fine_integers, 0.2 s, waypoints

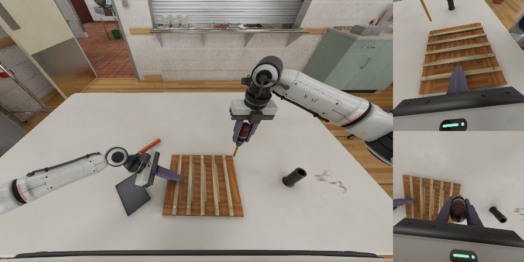R 472 -175 191, 0 0 -100, 0 -100 0, 37. L 378 80 33, 0 -72 -70, -100 1 -1, 0. Base. Head 0 48. Camera 148 0 593, 67 0 -74, 0 -100 0
47206,-17549,19063,31386,-64,-52,3656,37770,8002,3338,17378,-17675,7448,0,0,0,0,-13,8378

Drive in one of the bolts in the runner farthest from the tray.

48794,-13698,17902,31427,-51,94,0,37582,8178,2669,17524,-17811,7126,0,-58,0,-1,-22,8377
